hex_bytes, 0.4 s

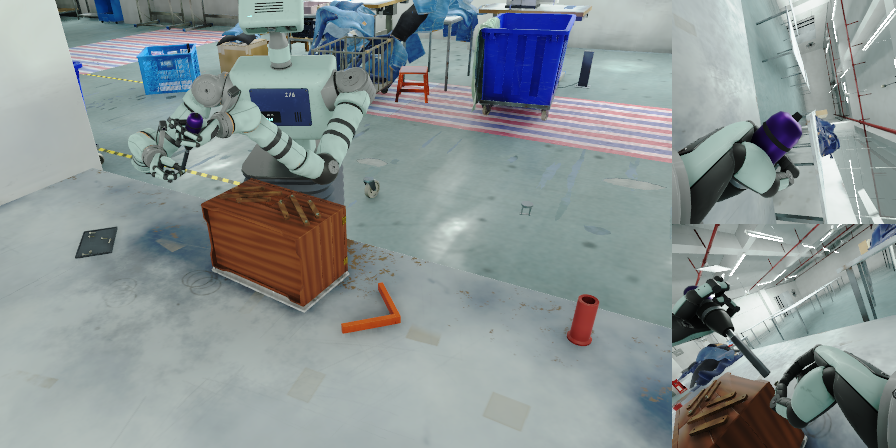R -407 517 1196, 92 27 -30, -31 0 -95, 0, tips 16 35 90, 16 45 91, 6 38 53. L -387 361 1118, -88 -38 -27, -5 -49 87, 0, tips 11 -37 96, 17 -27 98, 5 -37 69. Base. Camera 750, -2 49 87, 100 4 0

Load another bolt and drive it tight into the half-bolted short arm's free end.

800800800800800800FFF8008008008008008008008008007B27E5809800800800FFF800800800800800800800800800800800800
